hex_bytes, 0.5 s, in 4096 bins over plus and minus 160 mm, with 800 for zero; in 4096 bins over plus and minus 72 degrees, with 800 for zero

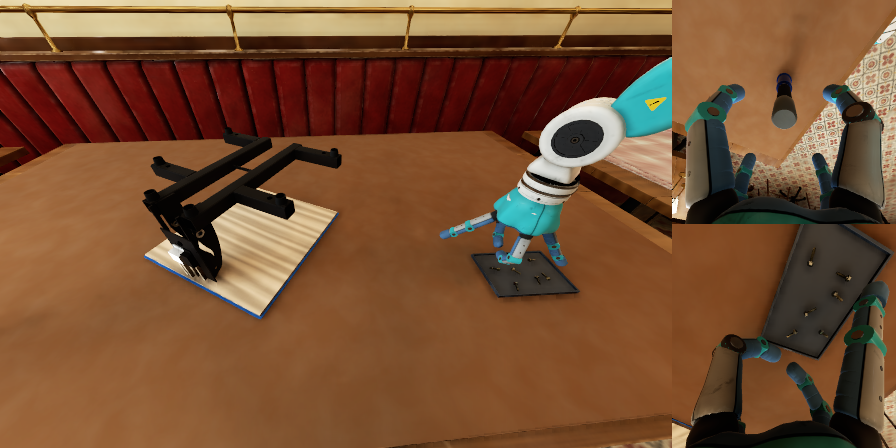R 296 312 271, 0 100 -1, -33 0 -94, 13, tips 0 -13 111, 92 0 112, 0 13 111, -96 0 109. L -636 94 118, 0 100 0, 98 0 -21, 107, tips 0 60 123, 61 0 124, 0 -60 123, -60 0 123. Base. Head 12 42. Camera 1121, 0 67 74, 100 0 0

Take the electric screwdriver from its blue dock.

800800800800800800E468008008008088007F5800800800800800800806818B887F680D80056980078480077B8007FE8008847FE8808007FE800800800800800
